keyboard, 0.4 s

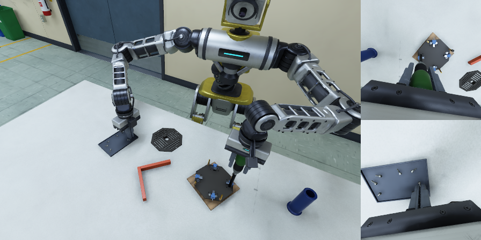R -204 643 583, 3 100 -2, 59 0 81, 2. L 201 501 334, -1 100 -1, -88 0 48, 36. Base. Camera 658, 3 68 73, 100 -4 0

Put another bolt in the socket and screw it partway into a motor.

R> d12 r26 s9 k1 q6 l2 z3 L> x10
